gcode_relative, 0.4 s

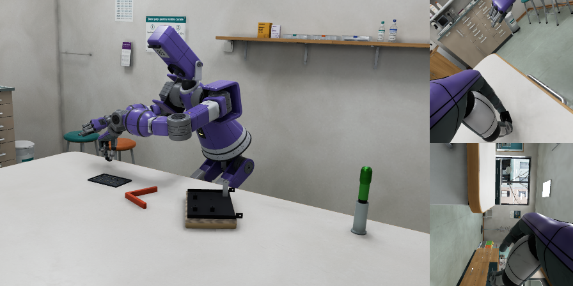R 428 -513 816, 72 -49 -49, 67 69 29, 23, tips 15 20 124, 15 73 126, 6 43 74, -10 41 66. L 497 -91 799, 6 -1 -100, -13 99 -1, 8, tips 16 -30 124, 16 -60 126, 7 -45 63, -10 -43 55. Base. Camera 1368 1619 1324, -64 -73 -23, -76 65 4

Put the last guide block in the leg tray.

T2 G91 G1 X-5.1 Y-0.4 Z-5.6 A3.4 B-28.5 C-0.8 S0.0
